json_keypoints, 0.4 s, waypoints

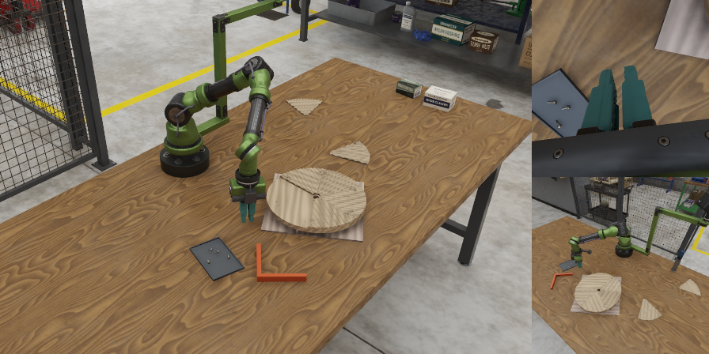R 415 -134 67, 0 -3 -100, 59 81 -2, 11. Camera 1272 -1065 1079, -53 63 -57, 76 65 2
{"arm": {"points": [414.7, -130.5, 187.3, 405.4, -146.1, 67.7, 423.8, -120.9, 67.0]}}

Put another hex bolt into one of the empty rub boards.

{"arm": {"points": [414.0, -173.6, 180.8, 399.6, -184.9, 61.2, 427.1, -170.1, 60.6]}}
